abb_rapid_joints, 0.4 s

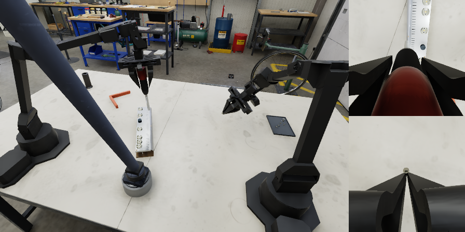R joints 13 14 109 40 63 47, 411 -272 78, -11 56 -82, 83 51 23, 2. L joints 63 18 61 1 97 83, 266 62 251, 1 -7 -100, -34 94 -8, 34. Camera -310 -211 571, 77 20 -60, 26 -97 1
T_ROB_R: MoveAbsJ [12.6,13.8,108.5,40.0,63.4,46.8], vmax, fine, tool0;
T_ROB_R: g_MoveTo 1.7;
T_ROB_L: MoveAbsJ [62.6,17.7,61.0,1.3,97.1,82.7], vmax, fine, tool0;
T_ROB_L: g_MoveTo 34.5;

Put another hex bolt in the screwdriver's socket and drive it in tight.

T_ROB_R: MoveAbsJ [21.5,14.1,110.1,52.3,62.7,49.7], vmax, fine, tool0;
T_ROB_R: g_MoveTo 0.0;
T_ROB_L: g_MoveTo 23.5;
